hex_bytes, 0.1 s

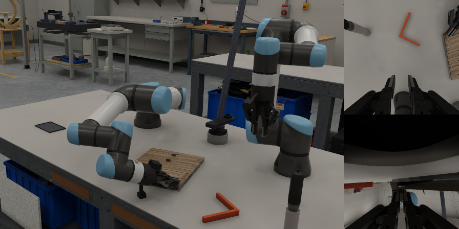R 22 657 1332, 81 39 45, -46 -6 88, 6. L 304 427 1272, 0 100 -2, -75 1 66, 28. Camera 698, 1 29 96, 100 -3 0

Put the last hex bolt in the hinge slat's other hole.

800800800800800800F0A800800800800800800ACF
